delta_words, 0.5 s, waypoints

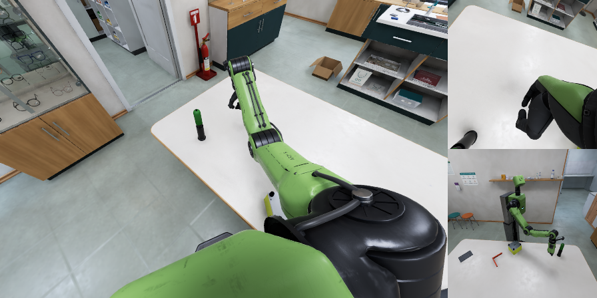R 47 526 577, -44 89 -11, 80 44 40, 0, tips 17 36 106, 18 59 108, 6 43 75, -10 40 66. Base. Head -22 56. Camera 1505, 0 83 56, 100 0 0

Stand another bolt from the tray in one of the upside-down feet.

R right 51 near 2 cw 5 tipright 3 open 1t500499500i500500500m500500500r500500500 B487501417 E500499
